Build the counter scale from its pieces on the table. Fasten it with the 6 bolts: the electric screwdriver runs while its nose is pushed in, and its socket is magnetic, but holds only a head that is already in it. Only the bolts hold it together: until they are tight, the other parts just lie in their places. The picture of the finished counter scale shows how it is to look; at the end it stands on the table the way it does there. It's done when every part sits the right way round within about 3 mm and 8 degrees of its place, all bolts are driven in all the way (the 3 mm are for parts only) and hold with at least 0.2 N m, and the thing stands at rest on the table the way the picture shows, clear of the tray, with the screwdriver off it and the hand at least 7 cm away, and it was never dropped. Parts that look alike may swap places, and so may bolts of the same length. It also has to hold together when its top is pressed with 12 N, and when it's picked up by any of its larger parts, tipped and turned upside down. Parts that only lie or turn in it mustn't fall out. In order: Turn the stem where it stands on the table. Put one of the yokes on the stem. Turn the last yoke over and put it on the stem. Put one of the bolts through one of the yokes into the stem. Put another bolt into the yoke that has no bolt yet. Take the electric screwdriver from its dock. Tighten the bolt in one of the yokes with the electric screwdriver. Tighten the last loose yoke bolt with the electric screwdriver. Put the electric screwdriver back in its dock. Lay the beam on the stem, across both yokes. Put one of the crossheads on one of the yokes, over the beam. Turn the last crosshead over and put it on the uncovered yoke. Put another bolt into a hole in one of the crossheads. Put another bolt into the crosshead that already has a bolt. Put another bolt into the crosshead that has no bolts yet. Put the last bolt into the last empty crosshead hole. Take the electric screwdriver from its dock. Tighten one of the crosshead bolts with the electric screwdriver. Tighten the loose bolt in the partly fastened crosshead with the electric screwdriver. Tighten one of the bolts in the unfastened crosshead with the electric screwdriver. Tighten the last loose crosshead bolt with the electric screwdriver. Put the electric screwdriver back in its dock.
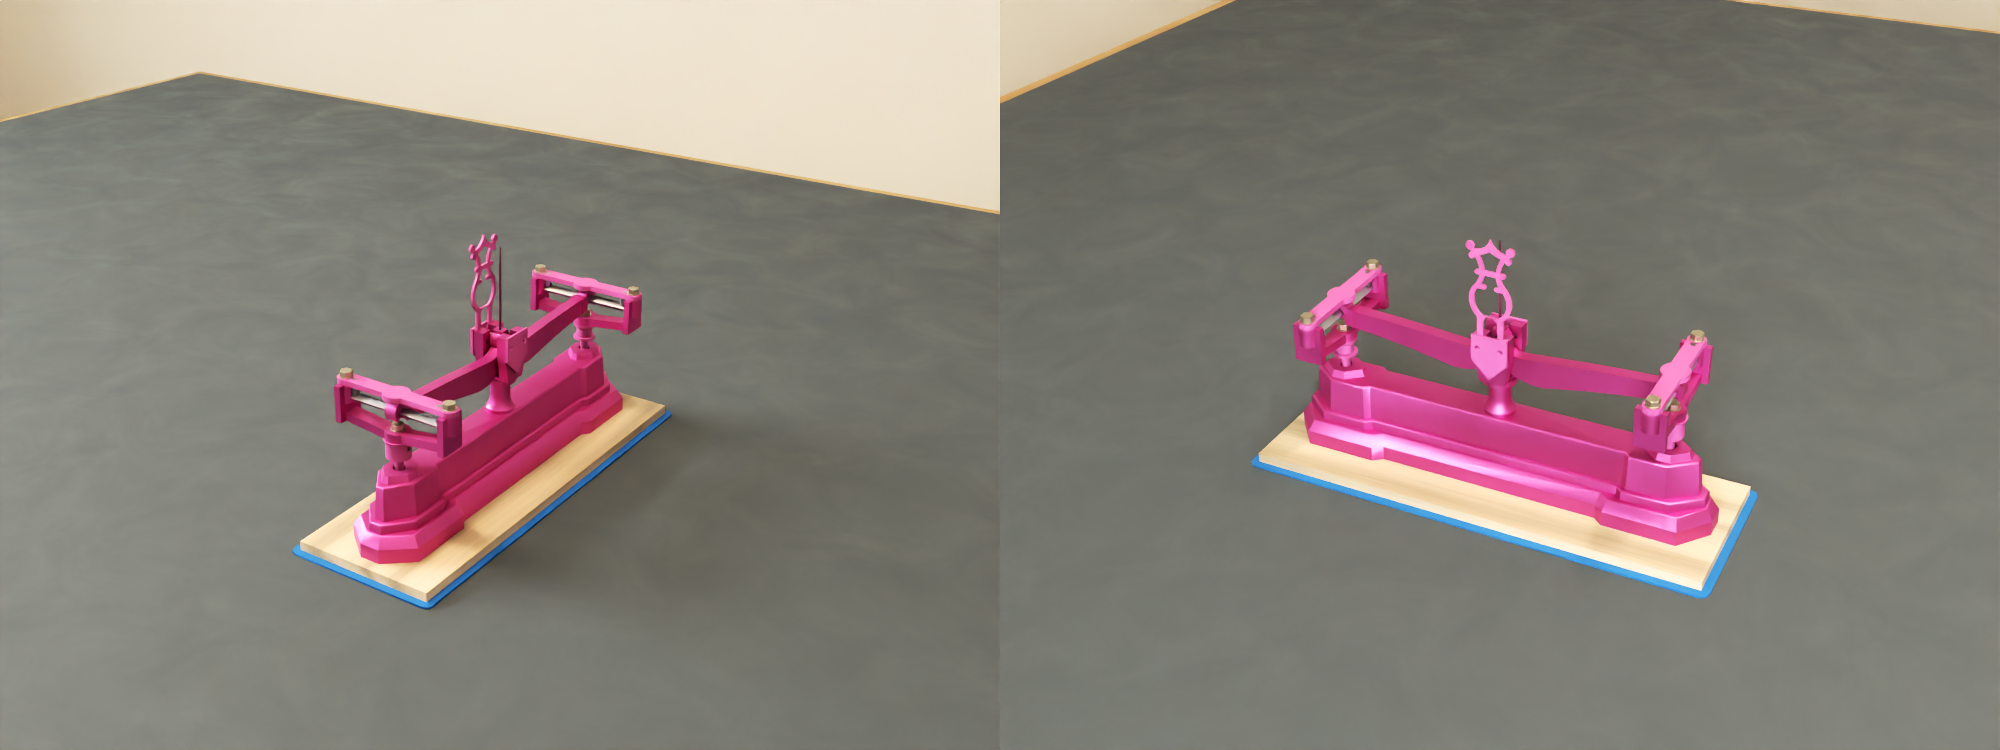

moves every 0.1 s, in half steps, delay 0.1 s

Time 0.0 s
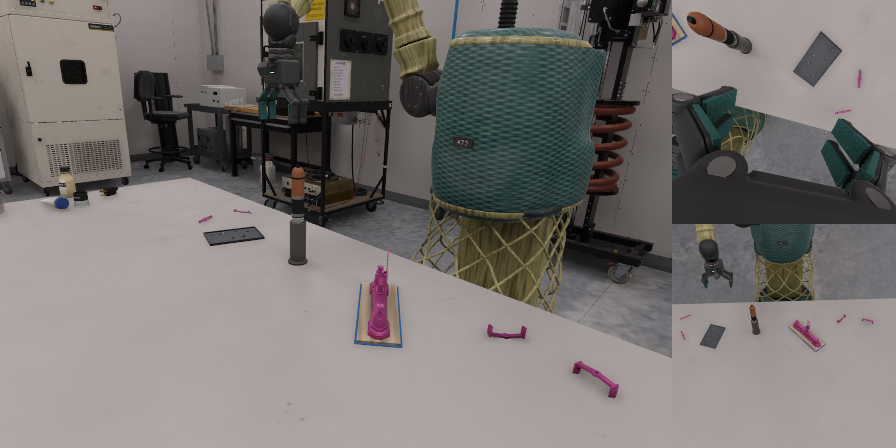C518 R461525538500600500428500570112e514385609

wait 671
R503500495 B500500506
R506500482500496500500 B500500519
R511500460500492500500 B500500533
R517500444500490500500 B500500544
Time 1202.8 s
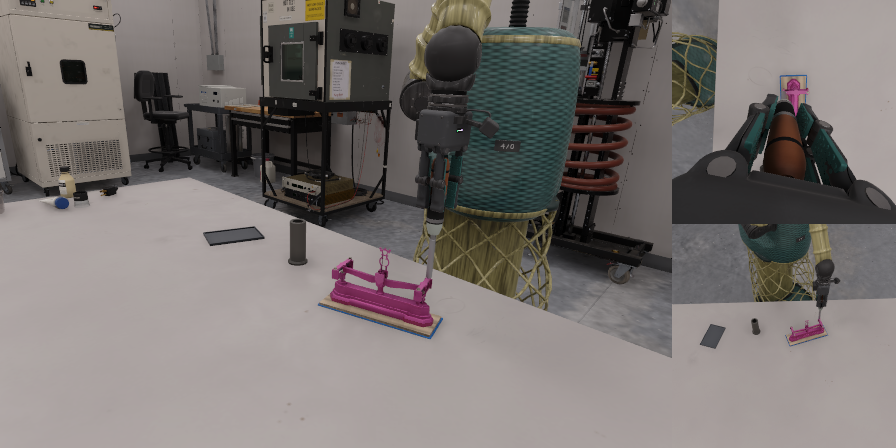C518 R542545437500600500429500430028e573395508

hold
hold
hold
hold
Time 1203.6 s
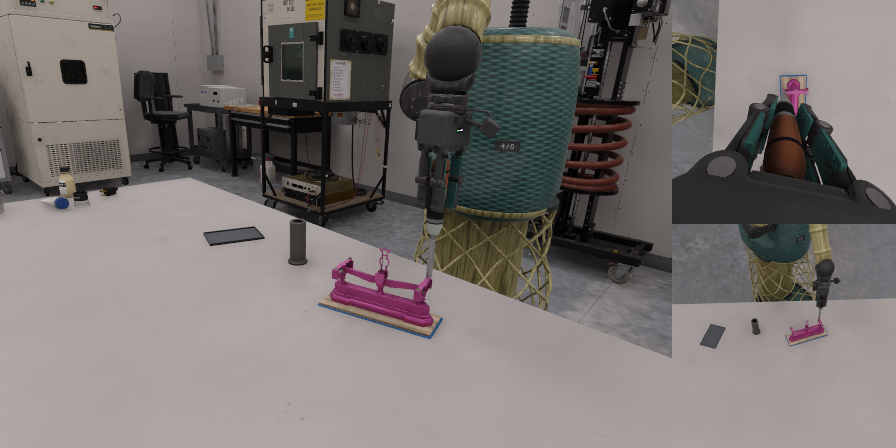C518 R542545437500600500429500430028e573395508

hold
hold
hold
hold
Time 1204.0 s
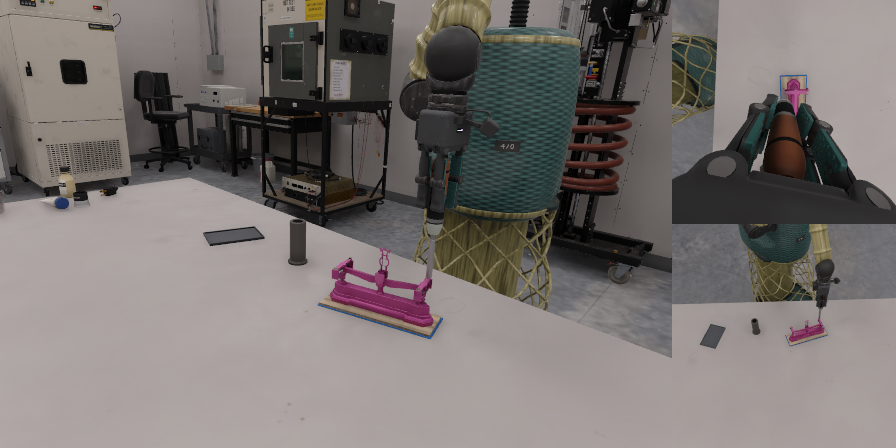C518 R542545437500600500429500430028e573395508

hold
hold
hold
hold
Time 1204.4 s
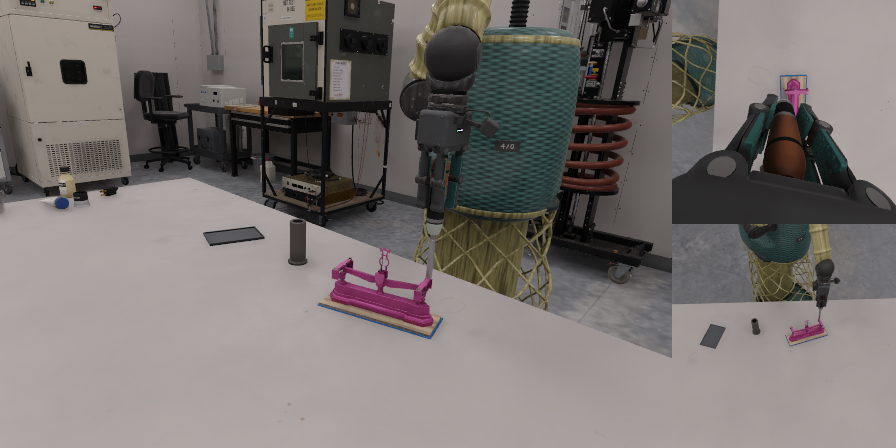C518 R542545437500600500429500430028e573395508

hold
hold
hold
hold
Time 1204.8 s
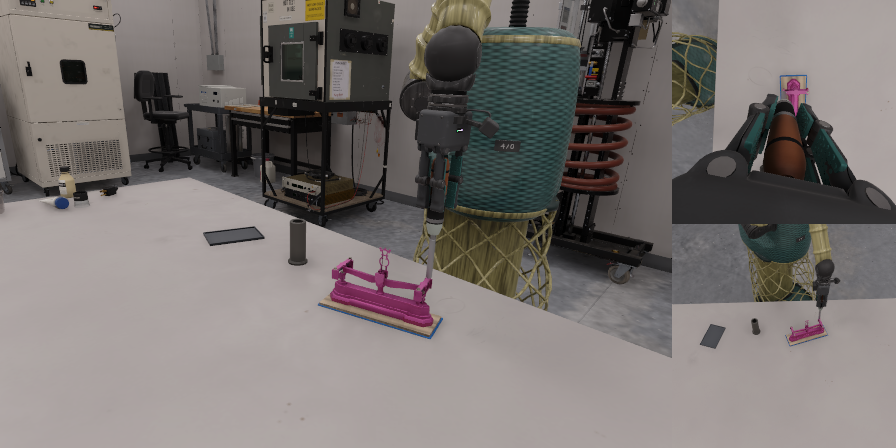C518 R542545437500600500429500430028e573395508

hold
hold
hold
hold
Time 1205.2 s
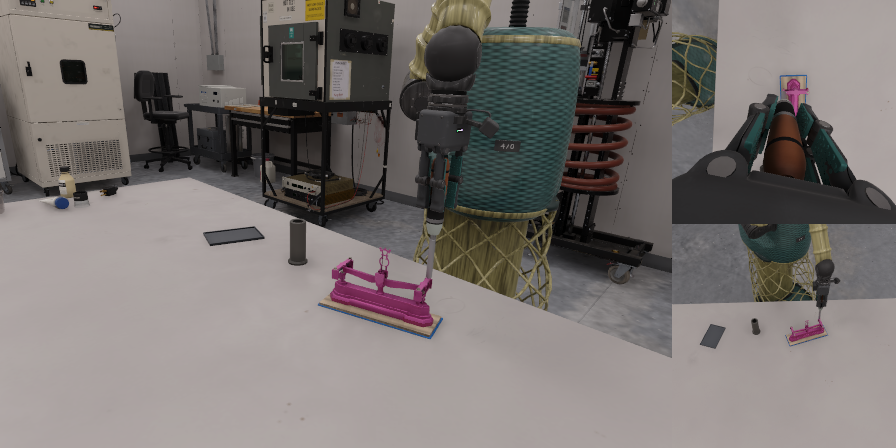C518 R542545437500600500429500430028e573395508

hold
hold
hold
hold
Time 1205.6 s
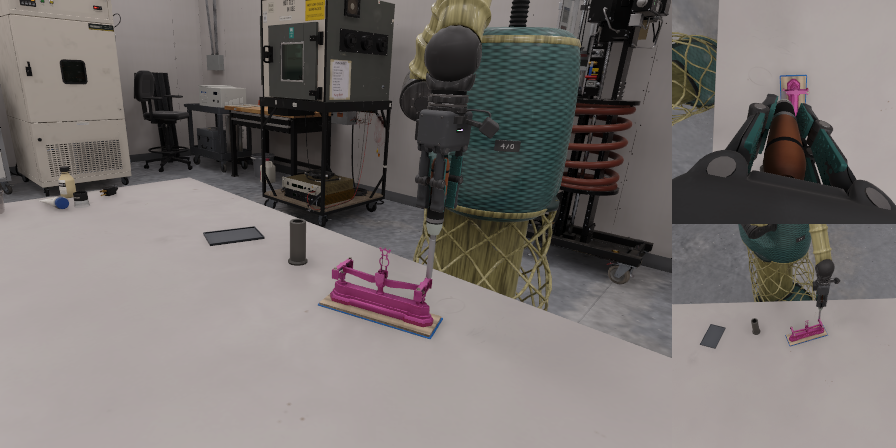C518 R542545437500600500429500430028e573395508

hold
hold
hold
hold
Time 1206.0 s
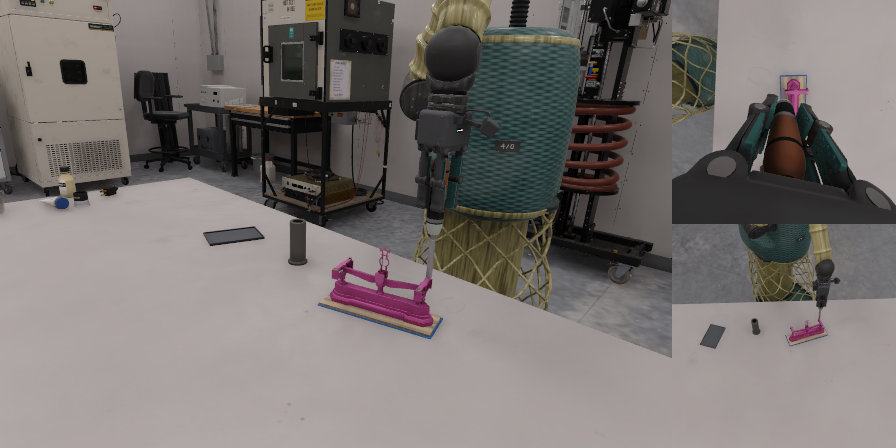C518 R542545437500600500429500430028e573395508

hold
hold
hold
hold
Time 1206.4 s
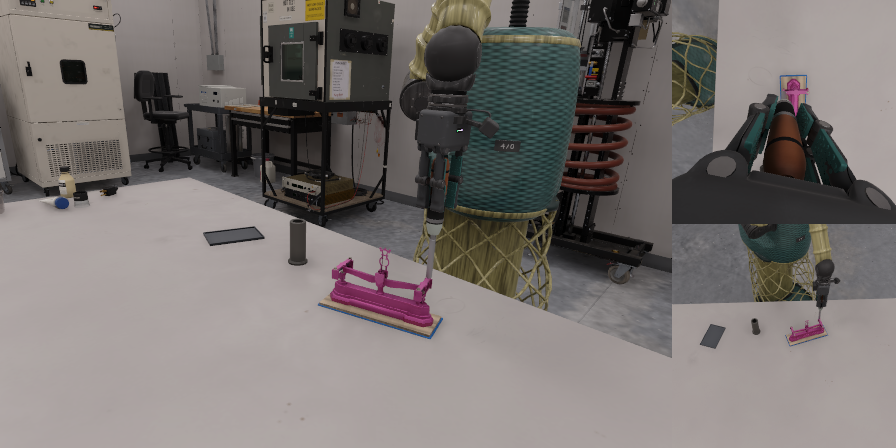C518 R542545437500600500429500430028e573395508

hold
hold
hold
hold
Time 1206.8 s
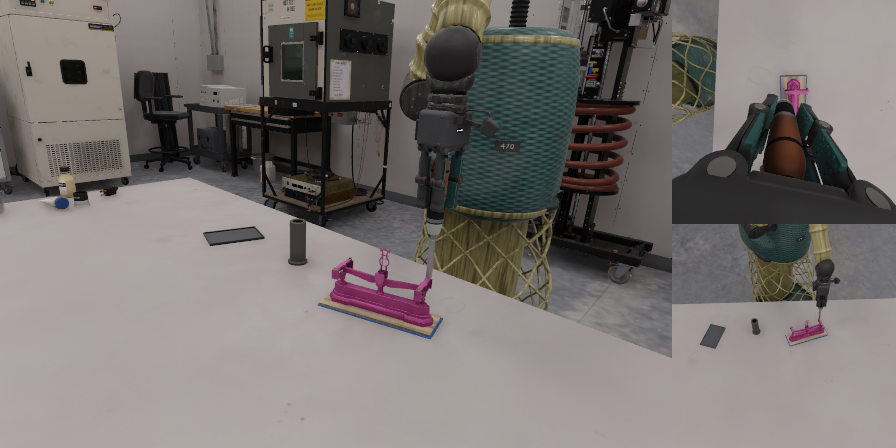C518 R542545437500600500429500430028e573395508

hold
hold
hold
hold
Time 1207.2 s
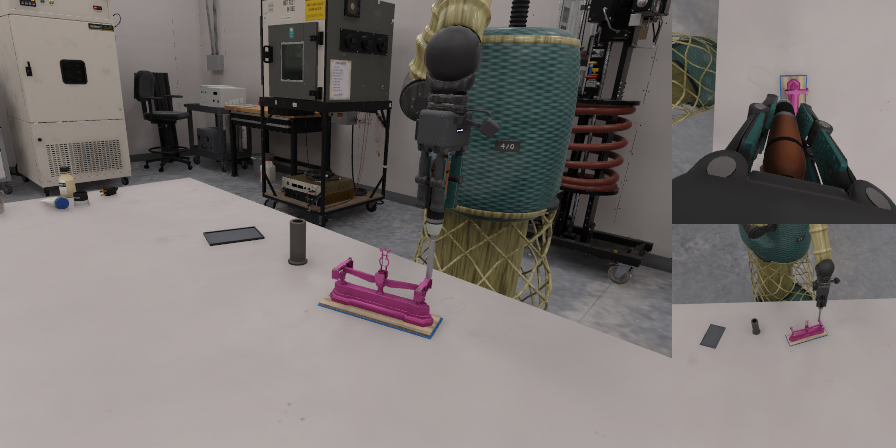C518 R542545437500600500429500430028e573395508

hold
hold
hold
hold
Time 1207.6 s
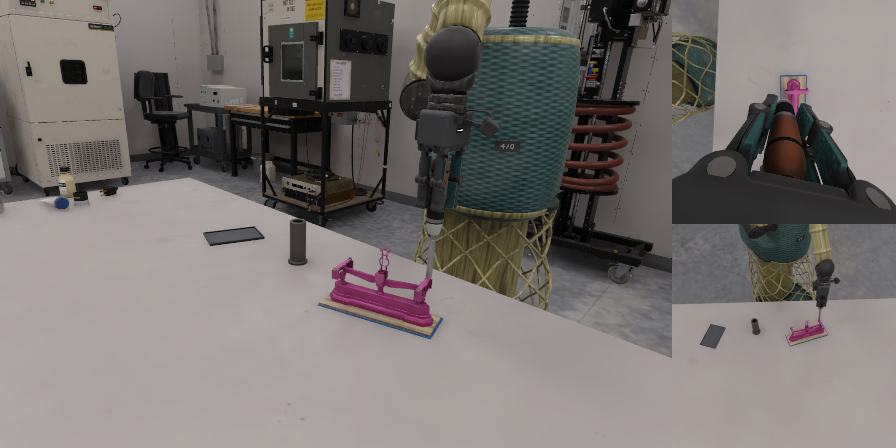C518 R542545437500600500429500430028e573395508

hold
hold
hold
hold
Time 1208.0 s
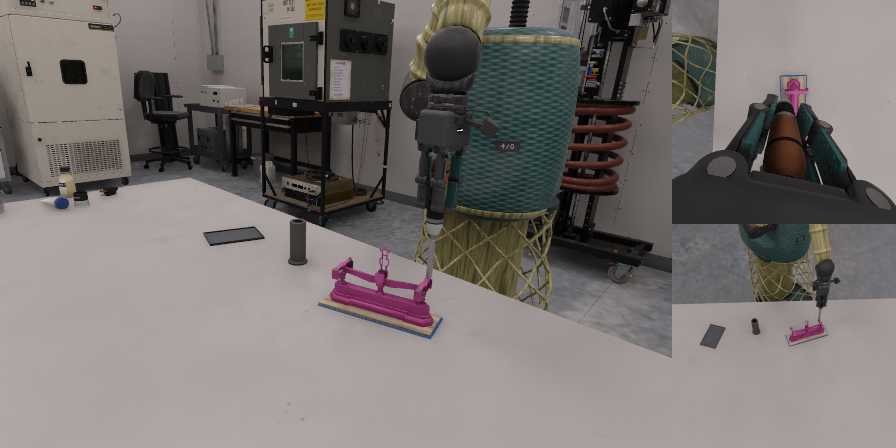C518 R542545437500600500429500430028e573395508

R500504500
R500502500
R500496500
R498492500
R498486500
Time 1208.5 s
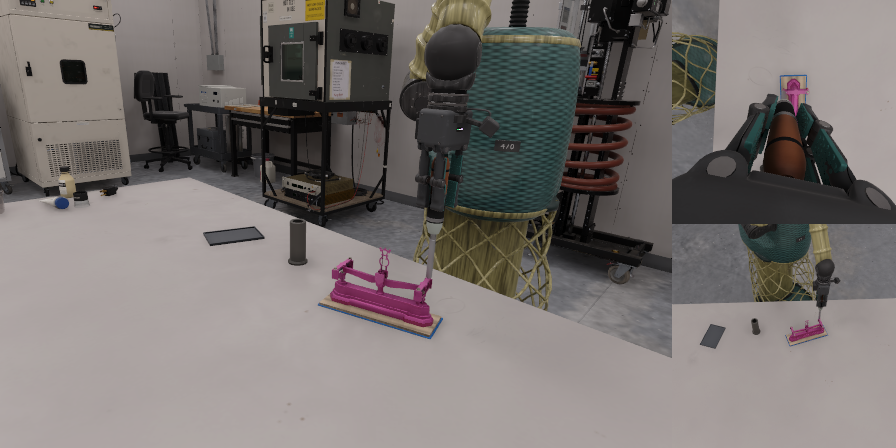C518 R542544437500600500429500430028e574395509

R497478503
R487476514500502498500
R476480527499502494500e481484521
R457484542498504490500e473482525
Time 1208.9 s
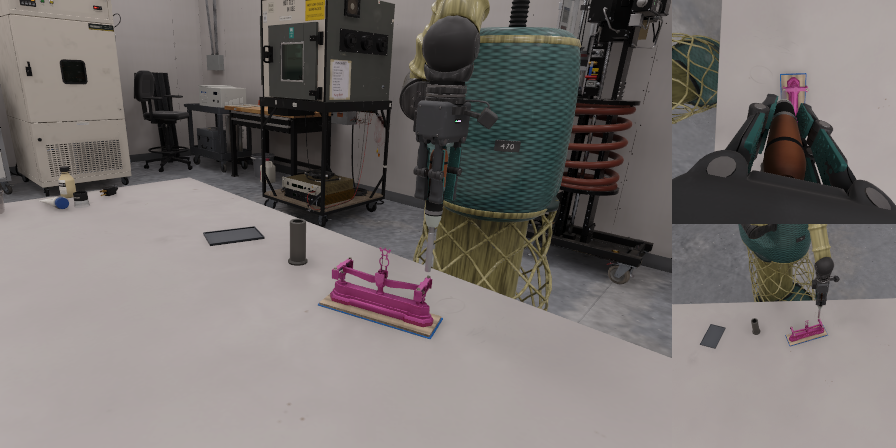C518 R540540439501600499428501430028e572392513

R442488558498504490500e472482528
R432492567499502494500e485488522
R427492570500502498500e486490520
R425492569500502502500e498494515
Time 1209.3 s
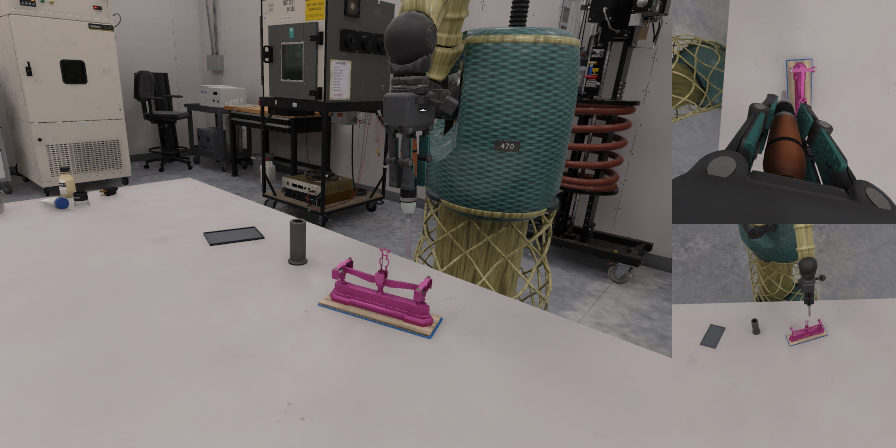C518 R527538452508600497427504432028e566389518

R423490569501500504500e501494510
R423490569501500506500e509500502
R422492567504500507500e513504495
R424492567504498507500e512508491
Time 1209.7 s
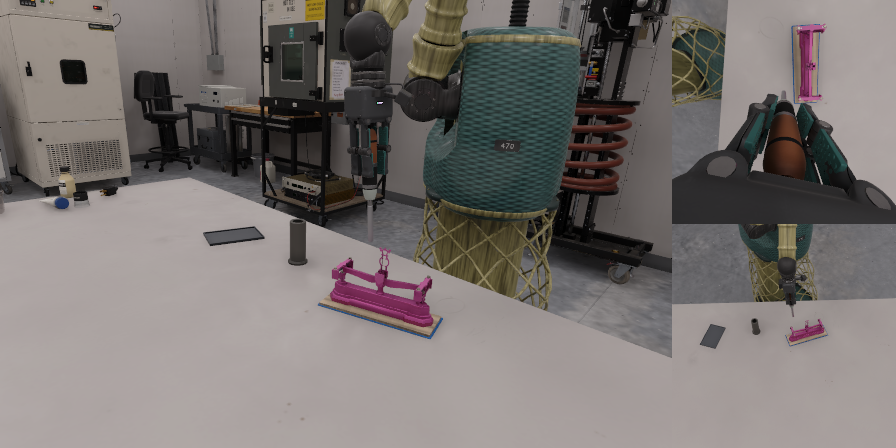C518 R510537467506600497426502432028e565388520

R425490569504498507500e506506490
R423488569502498508500e501506487
R420486568501498506500e503510479
R424488565503498505500e497514472
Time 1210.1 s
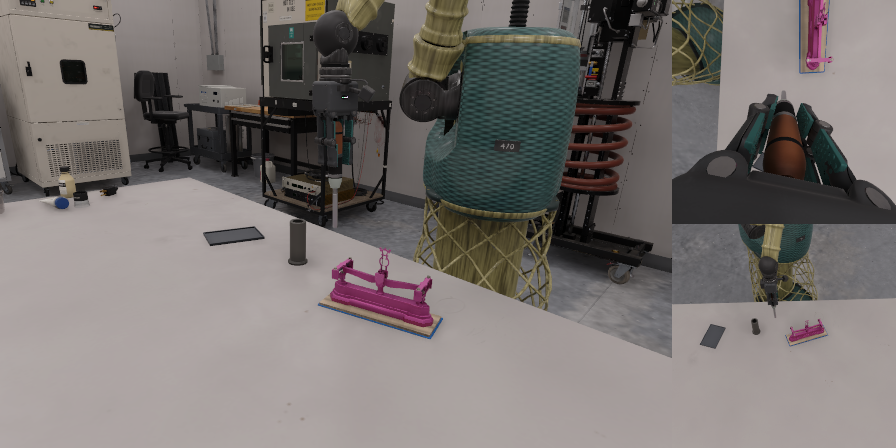C518 R492535482502600498427500431028e564389518

R429492561e488514470
R442498550501498504500e486514470
R457504536501498504500e490518469
R476508519
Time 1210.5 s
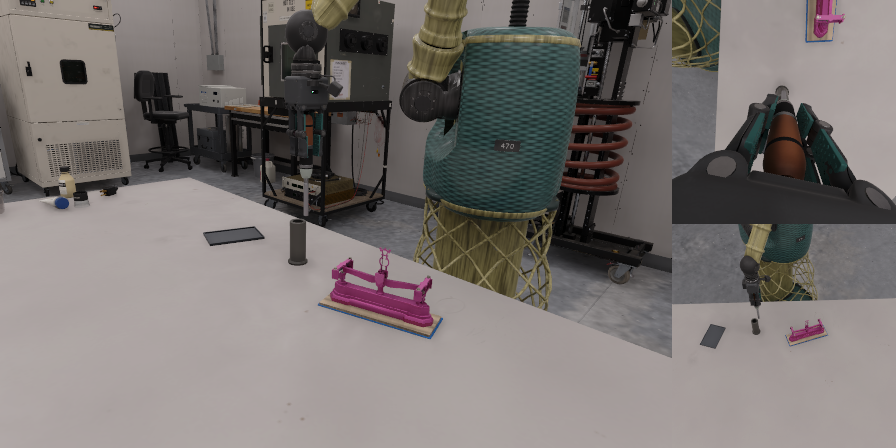C518 R478534494500600499428499430028e560391512

R491506506
R499504502
hold
hold
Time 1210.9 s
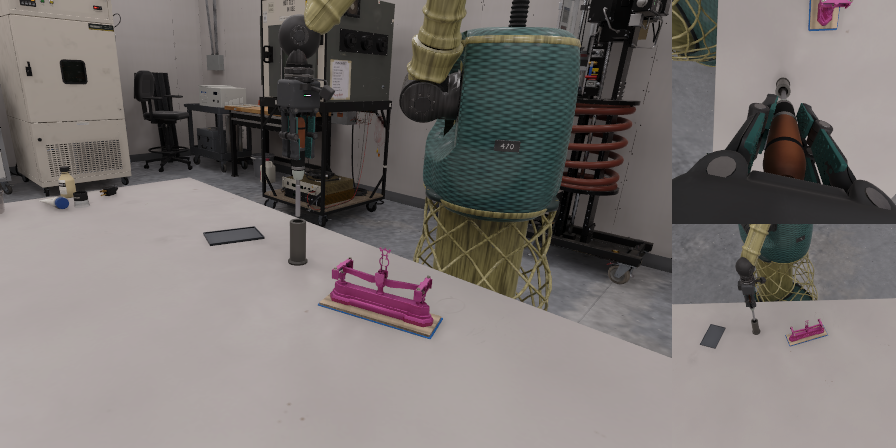C518 R476536496499600499429499430028e559392511

hold
hold
R500498500
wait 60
R502500501
R502504501
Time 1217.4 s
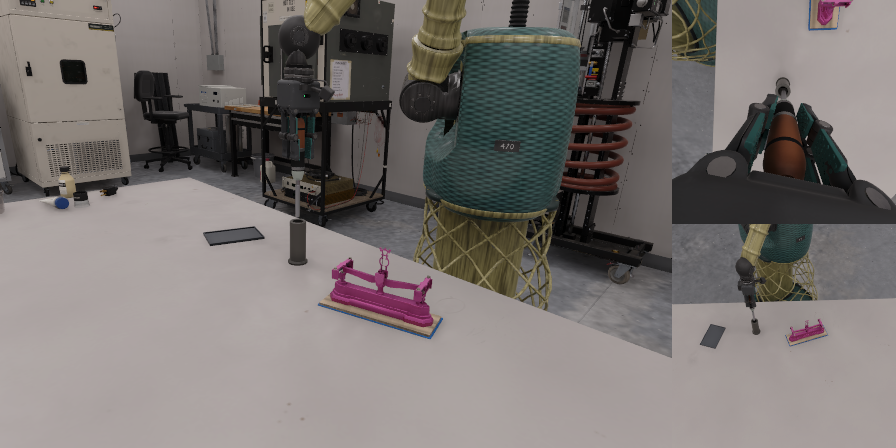C518 R476536496499600499429499430028e559392511

R502512501
R502520501
R502530501
R502538500
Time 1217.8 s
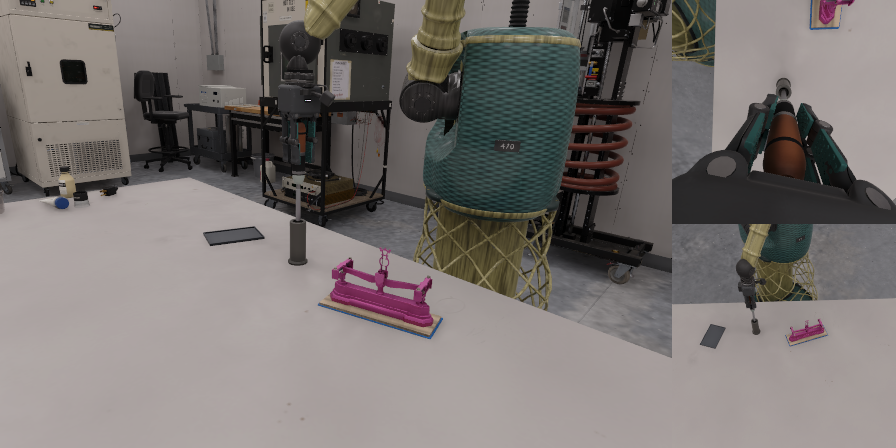C518 R476540496499600500428499430028e555393509

R502548500
R500554500e445512485
R500556500
R500554502
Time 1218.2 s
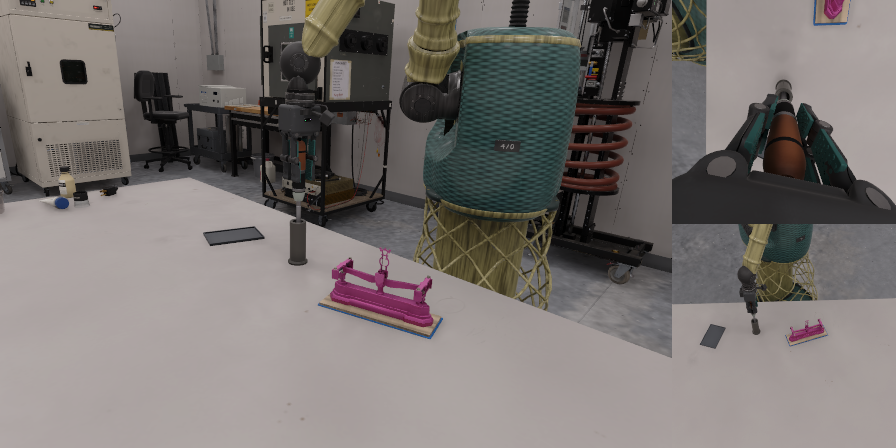C518 R476552496499600500429499430028e544396505

R500546502
R500536502e452510498
R500524502
R500514502
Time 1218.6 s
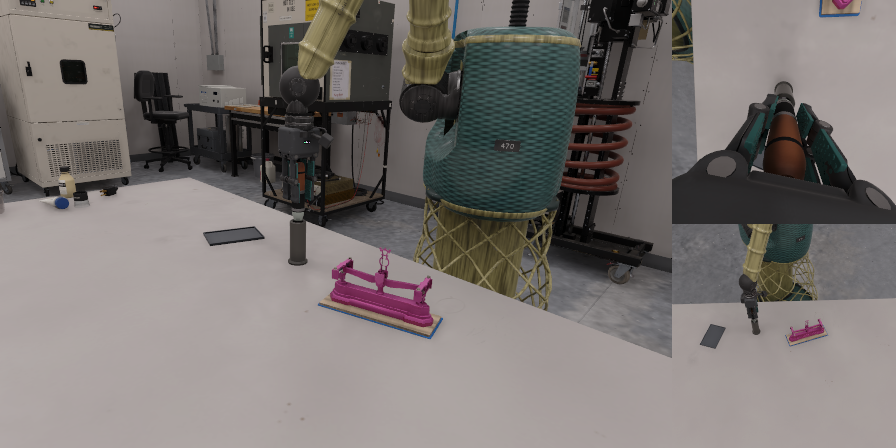C518 R476562496499600500428499430028e533399503

R502506500
R502502500
hold
hold
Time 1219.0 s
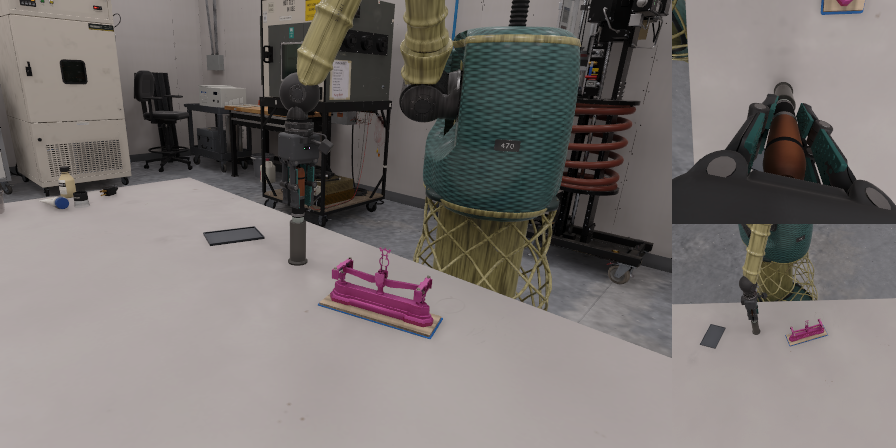C518 R476563497499600499429499430028e532399503

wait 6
R502502501500500500522
hold
hold
hold
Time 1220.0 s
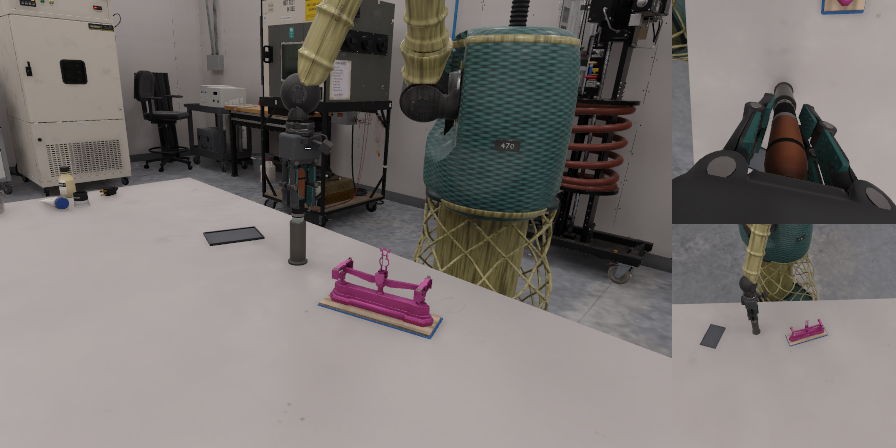C518 R476564497499600499429498430051e531399504

hold
R500498500
R500496500
R500490500
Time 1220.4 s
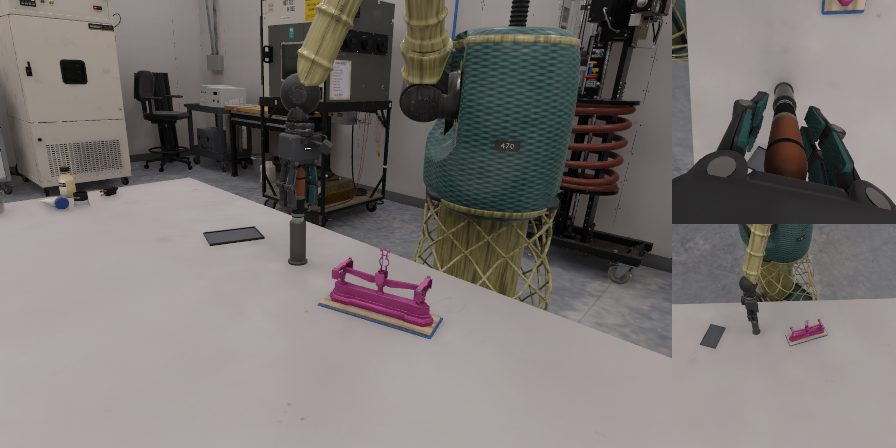C518 R476564497499600499429499430050e532399503

R500478500
R502464500
R502454500e552486510
R502446500
